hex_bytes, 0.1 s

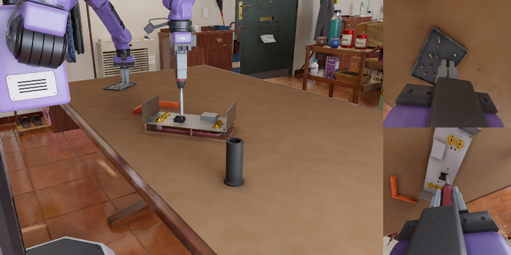R -36 207 1019, -1 100 0, 20 1 -98, 28. L -329 367 1650, 0 100 4, 100 0 3, 7. Base. Camera 1155, -1 35 94, 100 2 0

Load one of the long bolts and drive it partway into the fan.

7F580081A800800800FFF800800800800800800E95800800800
